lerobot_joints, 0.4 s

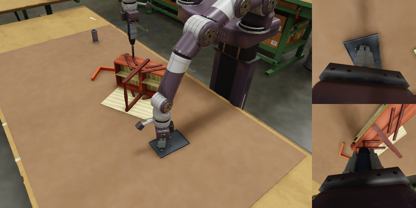R joints 10 20 19 119 0 22 0, 373 -241 299, 0 0 -100, 18 98 0, 34. L joints 1 84 16 52 0 27 150, 524 196 17, 0 1 -100, -50 -86 0, 4. Torso joints 849. Base. Camera 944 729 802, -45 -62 -64, -80 59 0
{"right_j1.pos": 9.7, "right_j2.pos": 20.4, "right_j3.pos": 19.3, "right_j4.pos": 118.6, "right_j5.pos": -0.2, "right_j6.pos": 21.7, "right_j7.pos": 0.4, "right_grip.pos": 36, "left_j1.pos": 0.8, "left_j2.pos": 83.9, "left_j3.pos": 16.5, "left_j4.pos": 52.2, "left_j5.pos": -0.4, "left_j6.pos": 27.5, "left_j7.pos": 149.7, "left_grip.pos": 4, "t1.pos": 848.9, "forward.pos": 0.0, "left.pos": 0.0, "turn_left.pos": 0.0}

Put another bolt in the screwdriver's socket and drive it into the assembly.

{"right_j1.pos": 9.7, "right_j2.pos": 20.7, "right_j3.pos": 19.5, "right_j4.pos": 118.4, "right_j5.pos": -0.3, "right_j6.pos": 21.4, "right_j7.pos": 0.5, "right_grip.pos": 0, "left_j1.pos": 0.6, "left_j2.pos": 84.4, "left_j3.pos": 16.1, "left_j4.pos": 51.6, "left_j5.pos": -0.4, "left_j6.pos": 27.9, "left_j7.pos": 149.9, "left_grip.pos": 7, "t1.pos": 848.6, "forward.pos": 0.1, "left.pos": 0.0, "turn_left.pos": 0.0}
